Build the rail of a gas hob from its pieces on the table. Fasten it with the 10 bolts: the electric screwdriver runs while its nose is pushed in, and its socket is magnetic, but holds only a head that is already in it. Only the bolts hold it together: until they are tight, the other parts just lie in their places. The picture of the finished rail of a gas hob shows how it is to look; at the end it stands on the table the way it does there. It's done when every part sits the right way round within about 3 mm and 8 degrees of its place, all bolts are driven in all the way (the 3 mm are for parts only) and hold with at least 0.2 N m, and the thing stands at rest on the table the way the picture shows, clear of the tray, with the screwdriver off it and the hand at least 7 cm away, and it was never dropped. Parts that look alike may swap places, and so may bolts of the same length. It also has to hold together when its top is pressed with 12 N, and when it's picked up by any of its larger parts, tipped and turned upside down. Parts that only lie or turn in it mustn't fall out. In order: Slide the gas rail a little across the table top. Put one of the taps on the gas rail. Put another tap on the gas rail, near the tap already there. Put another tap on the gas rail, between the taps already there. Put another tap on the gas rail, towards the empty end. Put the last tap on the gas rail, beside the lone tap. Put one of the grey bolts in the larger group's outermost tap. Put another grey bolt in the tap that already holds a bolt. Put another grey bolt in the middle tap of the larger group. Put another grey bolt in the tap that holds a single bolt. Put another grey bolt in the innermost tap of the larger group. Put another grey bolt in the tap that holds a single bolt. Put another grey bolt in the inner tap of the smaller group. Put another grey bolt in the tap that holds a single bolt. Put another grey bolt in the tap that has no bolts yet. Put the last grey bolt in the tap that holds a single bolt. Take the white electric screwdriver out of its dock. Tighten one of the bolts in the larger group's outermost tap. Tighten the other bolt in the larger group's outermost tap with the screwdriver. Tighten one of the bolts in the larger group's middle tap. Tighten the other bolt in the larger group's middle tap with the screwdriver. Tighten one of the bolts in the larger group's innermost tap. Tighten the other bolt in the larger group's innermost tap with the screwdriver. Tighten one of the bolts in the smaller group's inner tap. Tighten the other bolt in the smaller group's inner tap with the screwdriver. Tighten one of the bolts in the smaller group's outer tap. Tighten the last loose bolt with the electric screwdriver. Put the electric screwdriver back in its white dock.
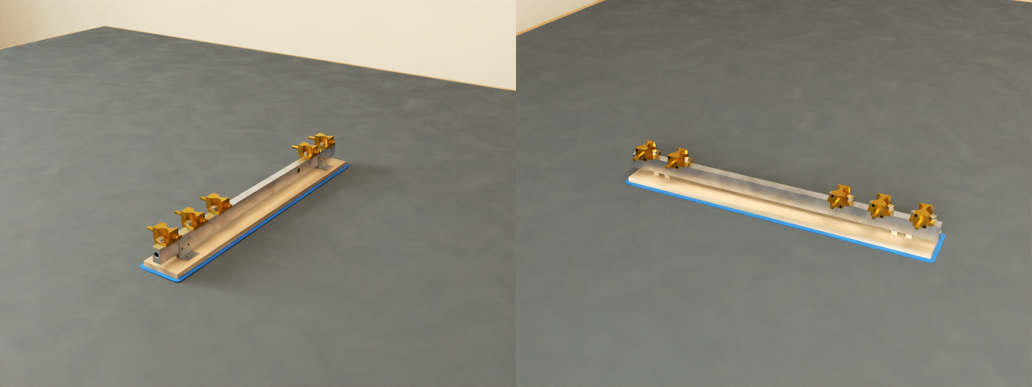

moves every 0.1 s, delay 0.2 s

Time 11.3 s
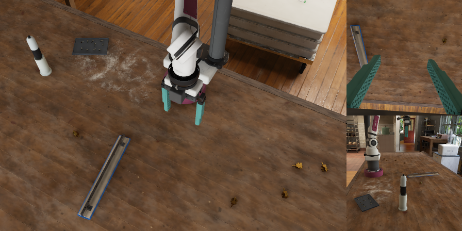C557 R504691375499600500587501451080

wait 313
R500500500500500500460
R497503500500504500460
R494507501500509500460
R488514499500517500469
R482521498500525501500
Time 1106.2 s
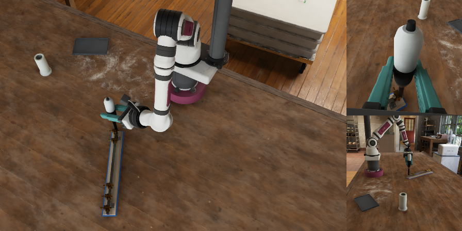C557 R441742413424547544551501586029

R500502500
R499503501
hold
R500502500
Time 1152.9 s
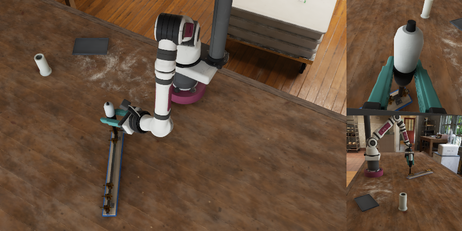C557 R441742409424547544550501586029

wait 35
R499502500
R499501500
R499500500500498500500
R499499500500497500500
R499498499500497500500
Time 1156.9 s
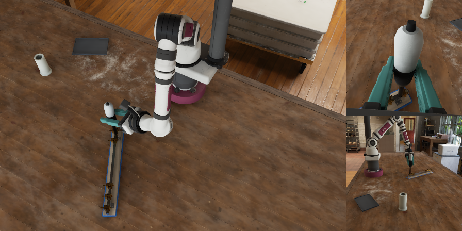C557 R441742408423547543549500587029

R500497500
R500496501
R500491502
R500489503500501500500
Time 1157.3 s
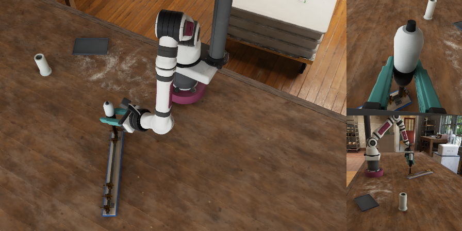C557 R441741408422548541547501588029

R499490507501502500500
R498492510501503501500
R499495509500503501500
R499497507500502500500
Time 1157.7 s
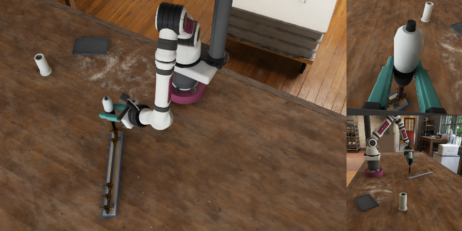C557 R440737411423547543549500587029

R499498504
hold
hold
hold
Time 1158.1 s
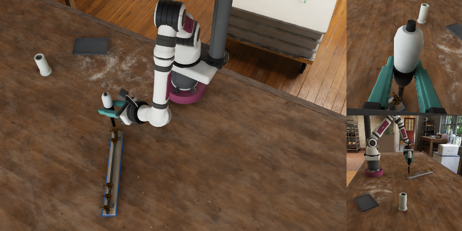C557 R440736413424547544551500586029

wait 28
R501501500
R502502500
R502503499
R502505499
R502506499
R501505499
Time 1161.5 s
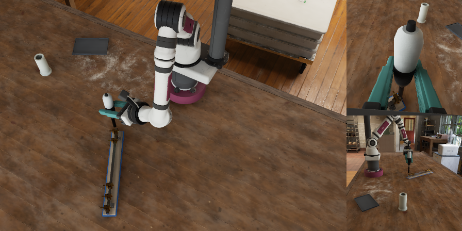C557 R440737413424547545551500586029

R501503499
R500502499
R500502499
R500502500
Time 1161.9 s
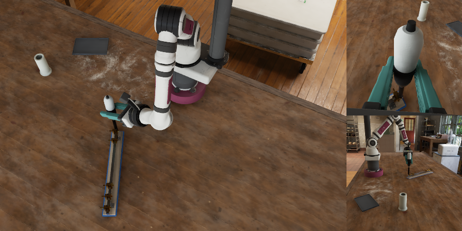C557 R441739413424547545551500586029

R500502500
R500502500
R500503500
R500504500
